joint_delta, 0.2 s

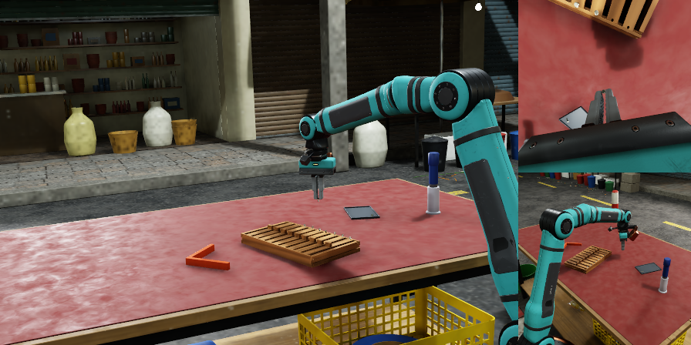R joints -3 17 89 -2 72 54, 824 39 100, 2 -2 -100, 76 65 0, 6. Base. Camera -666 1140 532, 85 -50 -19, -52 -85 -5

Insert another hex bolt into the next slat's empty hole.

R501508498634553621499 B500500500
